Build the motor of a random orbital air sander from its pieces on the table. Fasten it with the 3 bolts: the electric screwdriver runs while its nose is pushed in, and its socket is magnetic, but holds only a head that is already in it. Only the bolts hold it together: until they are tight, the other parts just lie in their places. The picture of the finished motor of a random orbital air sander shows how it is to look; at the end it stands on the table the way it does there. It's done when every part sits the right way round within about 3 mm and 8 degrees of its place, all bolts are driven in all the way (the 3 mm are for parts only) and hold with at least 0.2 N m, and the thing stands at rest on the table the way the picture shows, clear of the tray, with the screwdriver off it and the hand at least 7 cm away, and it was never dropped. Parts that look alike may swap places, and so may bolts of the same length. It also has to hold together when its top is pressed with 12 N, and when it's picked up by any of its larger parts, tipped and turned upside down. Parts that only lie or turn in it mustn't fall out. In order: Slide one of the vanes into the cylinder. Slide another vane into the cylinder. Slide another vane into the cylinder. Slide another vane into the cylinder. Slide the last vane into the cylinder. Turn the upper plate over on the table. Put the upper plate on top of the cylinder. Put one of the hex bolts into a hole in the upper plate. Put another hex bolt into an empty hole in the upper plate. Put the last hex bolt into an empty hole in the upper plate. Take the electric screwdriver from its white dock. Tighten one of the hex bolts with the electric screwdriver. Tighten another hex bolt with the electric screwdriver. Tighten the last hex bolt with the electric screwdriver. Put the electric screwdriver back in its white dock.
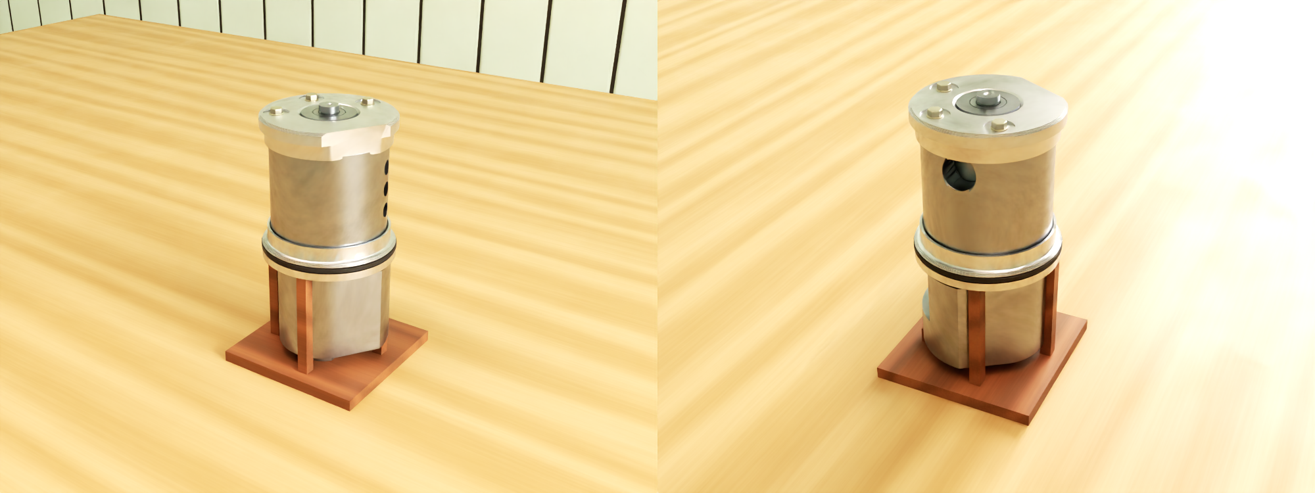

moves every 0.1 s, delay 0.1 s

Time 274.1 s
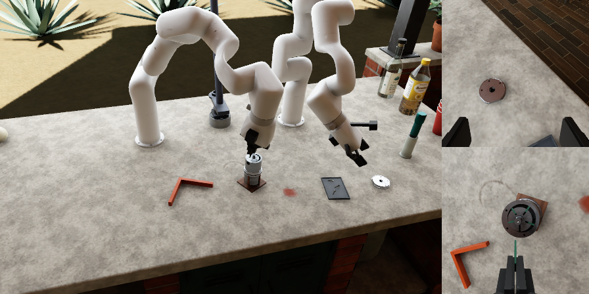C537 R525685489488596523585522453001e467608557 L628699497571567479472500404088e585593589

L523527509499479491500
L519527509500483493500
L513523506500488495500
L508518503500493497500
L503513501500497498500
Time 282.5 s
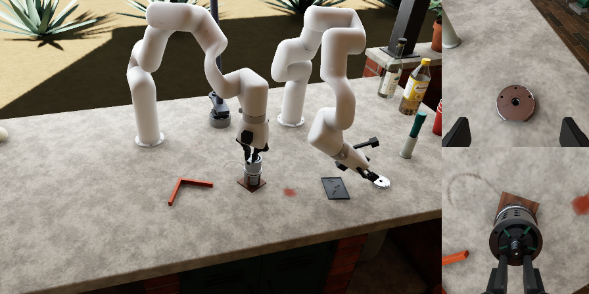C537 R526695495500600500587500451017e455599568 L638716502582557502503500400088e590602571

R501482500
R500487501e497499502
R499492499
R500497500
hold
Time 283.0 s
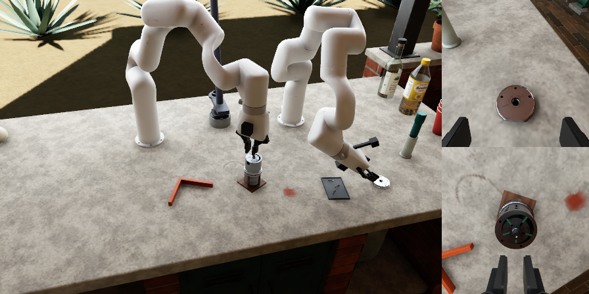C537 R526688495500600500587500451017e453598568 L638716502582557502503500400088e590602571

R500500500
hold
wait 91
R496499499500502500500 L502501500
R489498499500504500500 L505502501
R478495495499509500500 L511504501
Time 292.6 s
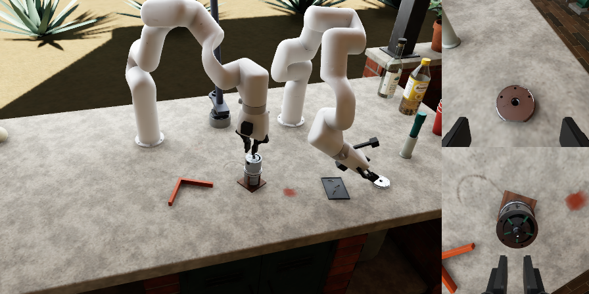C537 R525688495500600500587500450017e453598568 L638716502582557502503500400088e590602571

R468493493499514500500 L516506501
R458490490500520500500 L519509501
R451492492501523501500e423489455 L521511500
R448493492501523501500 L518513500
R445491489500524500500 L514513499
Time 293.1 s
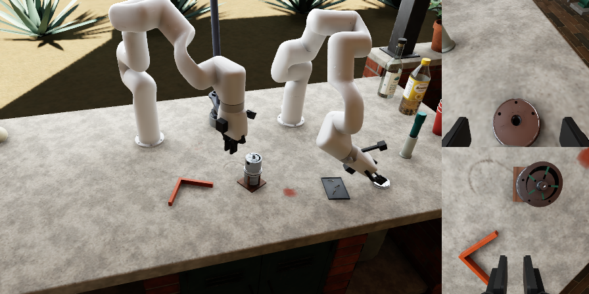C537 R505684491500600500567500426017e430592558 L647720502582557503503500400088e593604569

R447487489500523500500 L508513500
R447487487500523501500 L505511500
R446488486500524501500 L502509500
R444489486500525501500e464509513 L501507499
R445488486500524501500 L500505500
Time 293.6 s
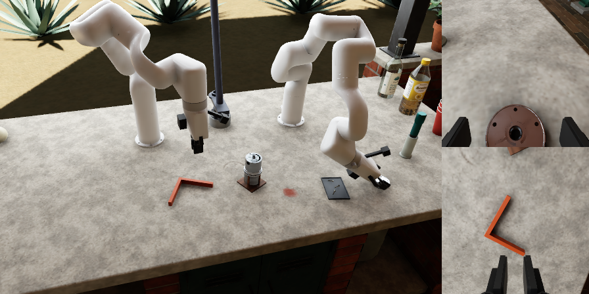C537 R477679484501600500530500405017e398596551 L650726502582557503503500400088e596607565

R445487485501524501500 L499502500500500500460
R445487486501524501500e480507519 L499501499500500500460
R444489487500525501500 L499501500500500500460
R443489488500525501500 L500499500500500501500
R445488489500524501500e489505521 L500497500500500502500
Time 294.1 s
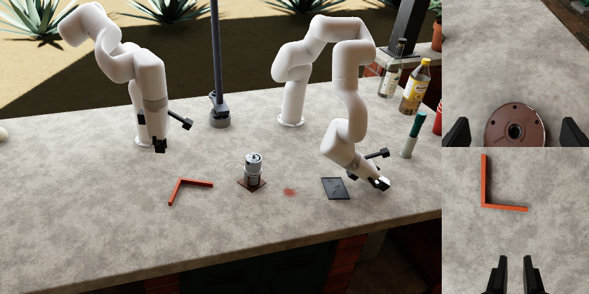C537 R449673477500600500487500401017e384601560 L650727502582557503503500400088e596608564

R450488490500522501500 L501493500499500505500
R456489491500520501500 L502489501499500508460
R469492494501514500500 L504487501500500512460
R477494495500510500500 L502489500500500516460
R488497497500505501500 L501492500500500520460
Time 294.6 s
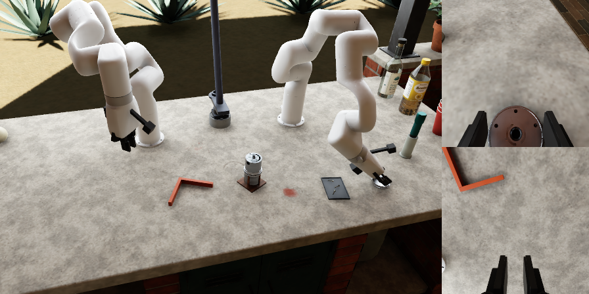C537 R426668472501600500454501411017e381602569 L651723502573568502503500400054e597604570

R495499498500502501500 L502495500500500523460
L504497501499500525460
R500500500 L503498499499500526500
L502498499499500526500
L502498499499500526500
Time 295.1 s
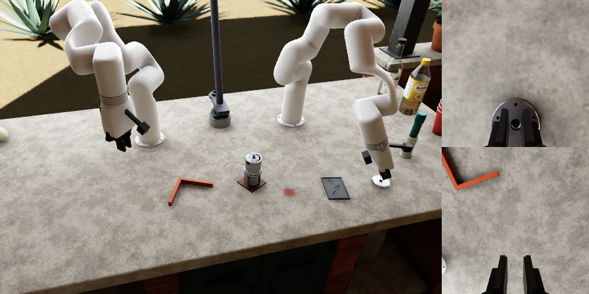C537 R424668472500600500452500412017e381602569 L652720502536593502503501400004e603601579

L503499500499500526500
L502499500499500527500
L501500501499500527500
L501500501499500526500
L500501500500500526500
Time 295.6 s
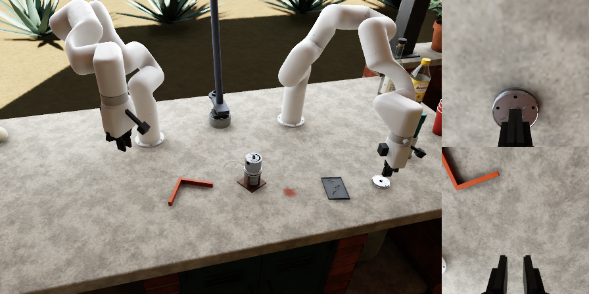C537 R424668472500600500452500412017e381602569 L653720502497600500503500400000e612603582

L501500500500500526500
L500500500499500525500e534524501
L501501501499500522500
L499503500500500517500
L498504499500500512500
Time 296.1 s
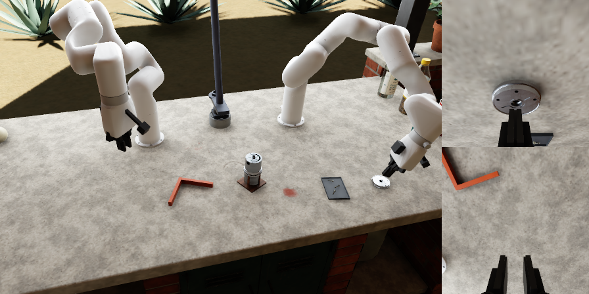C537 R424668472500600500452500412017e381602569 L653720502458591499503500400000e627613583

L500505500500500507500
L501504500
hold
hold
L500500500
hold
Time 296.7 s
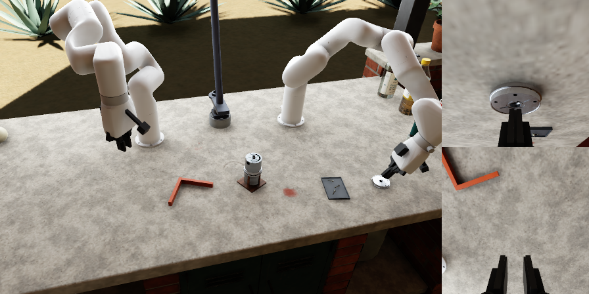C537 R424668472500600500452500412017e381602569 L653722502450587499502500400000e631618582

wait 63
L500500500500500500540
L500500500500500498540
L500500500500500495540
L500499500500500490540
L500499500500500486540
L500499500501500481540
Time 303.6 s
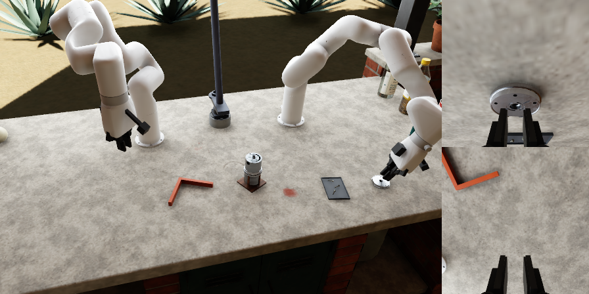C537 R424668472500600500452500412017e381602569 L653721502459591499502500400021e629615582

L500500501501499477540
L499500500500500476540
L499499501500500475540
L498499501501500475537
L497499499501500475500
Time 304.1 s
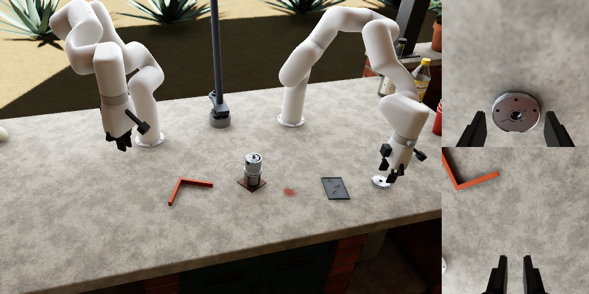C537 R424668472500600500452500412017e381602569 L653721502497600500503500400066e615605582

L498500499501500474500
L498500500500500475500
L497500500500500475500
L498501501501500475500e485499491
L496501500501500475500
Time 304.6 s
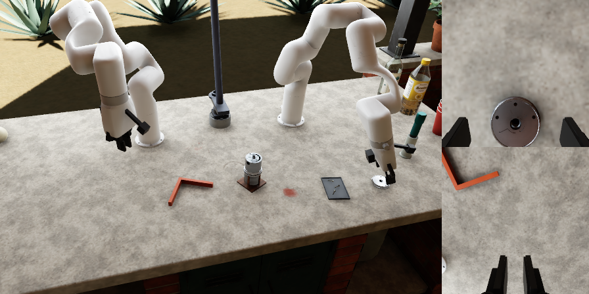C537 R424668472500600500452500412017e381602569 L652721502540592501503500400089e602601578

L498500500501500474500
L497501499501500475500
L498502500501500476500
L499504500500500479500
L498506499500500484500
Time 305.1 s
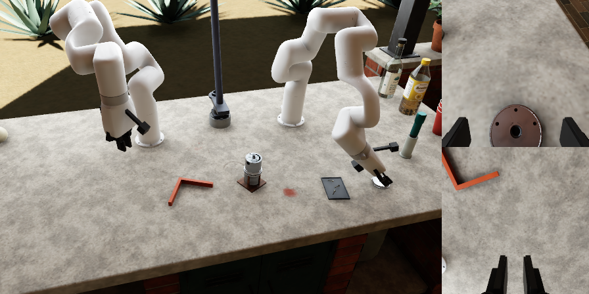C537 R424668472500600500452500412017e381602569 L650722502574568502503500400089e596603571

L499509499500500489500
L499510499500500494500
L500510500
L500506500
L500504500
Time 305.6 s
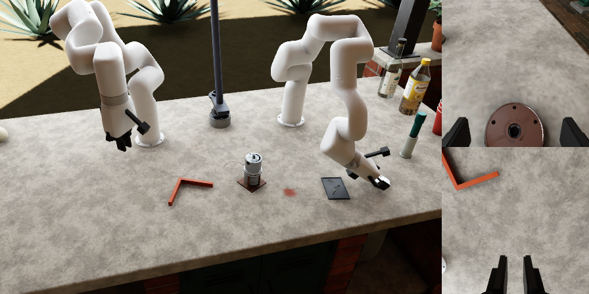C537 R424668472500600500452500412017e381602569 L650726502582557502503499400089e594607564

L500502500501500500460
L500501500500500500460
L500500500500500500460
L500500501500500500460
L500500500500500500460
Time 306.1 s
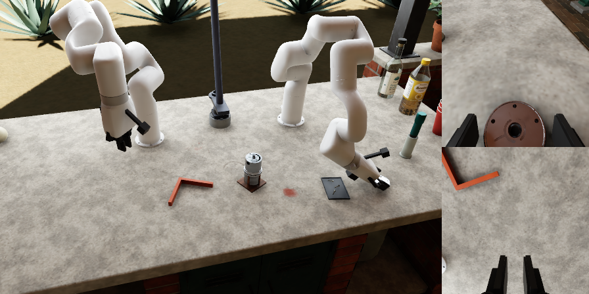C537 R424668472500600500452500412017e381602569 L650727502582557502503500400071e594608563

L500500500500500500460
L500500500500500500490
L500500500500500500490
L500500500500500500490
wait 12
L500498500500500501500
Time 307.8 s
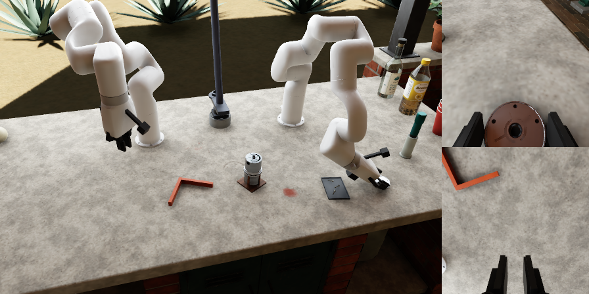C537 R424668472500600500452500412017e381602569 L650727502582557502503500400066e594608563

L501496500500500504500
L501491501500500507500
L502488501500500510500
L502488500500500514500
L504489500500499519500
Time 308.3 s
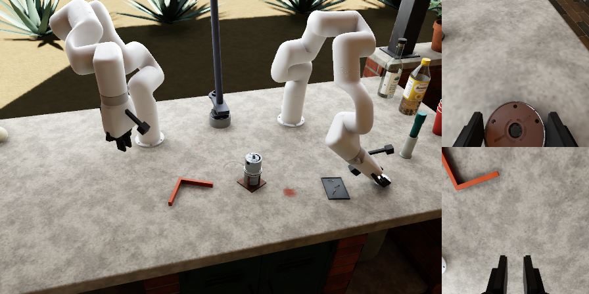C537 R424668472500600500452500412017e381602569 L650724502575566502503500400066e595605568

L504492500499500523500
L503495499499500525500
L503498500499500525500
L503497499499500525500
L503497500499500526500
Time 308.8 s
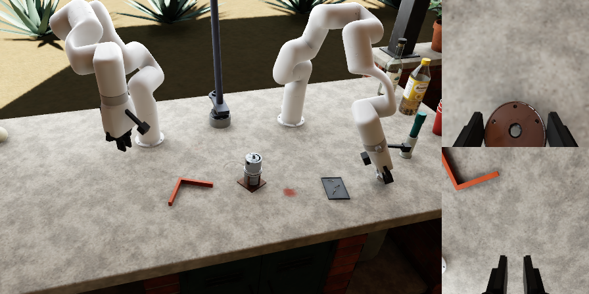C537 R424668472500600500452500412017e381602569 L652721502543590502503501400066e600601577

L503498499499500526500
L503500500499500526500
L501500500499500526500e528509506
L500500500499500526500
L501499500499500526500
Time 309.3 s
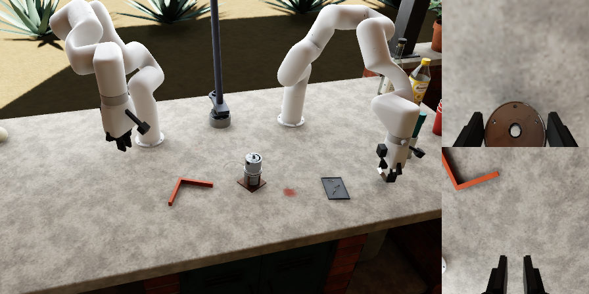C537 R424668472500600500452500412017e381602569 L653720502496600500503500400066e613604582

L501499500499500527500
L500500499500500526500
L500501499500500523500
L499501499499500519500
L500502500499500513500
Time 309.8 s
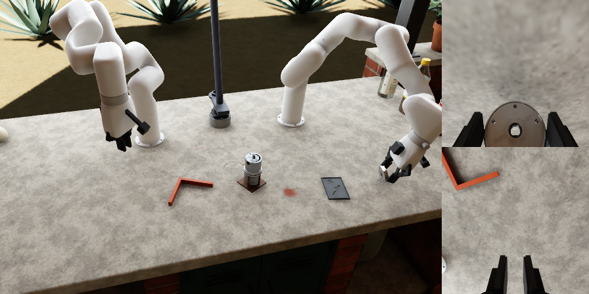C537 R424668472500600500452500412017e381602569 L653720502459591499503500400066e625612581

L499503499500500508500
L498504499
L501503501
hold
hold
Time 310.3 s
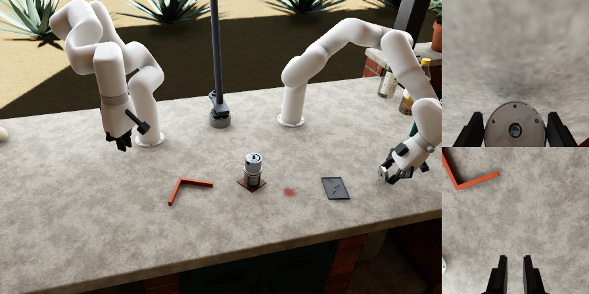C537 R424668472500600500452500412017e382602569 L653722502451587499503500400066e630618580

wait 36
L500501500
L501502500500500501500
L500503500
L501502500
L500502500
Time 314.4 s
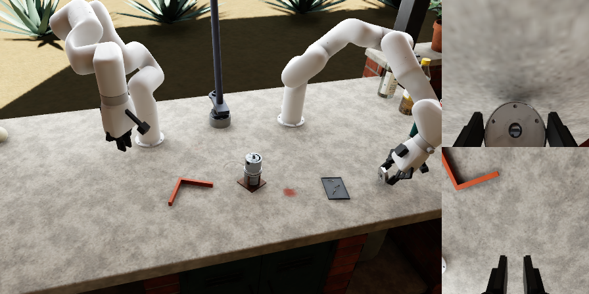C537 R424668472500600500452500412017e381602569 L654723502450587499503500400066e631618580

hold
L500503501
hold
L500502500
L500500500
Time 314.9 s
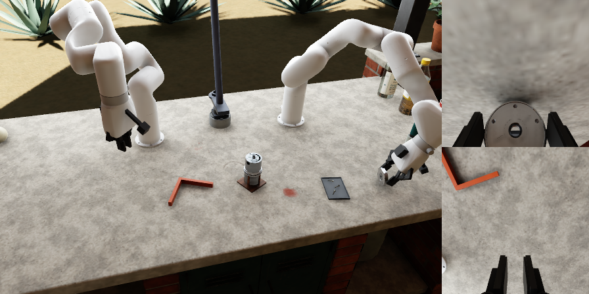C537 R424668472500600500452500412017e381602569 L654723502450587499503500400066e631619580

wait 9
L502500500
L504501500
L506501500
L506500500
L506501500
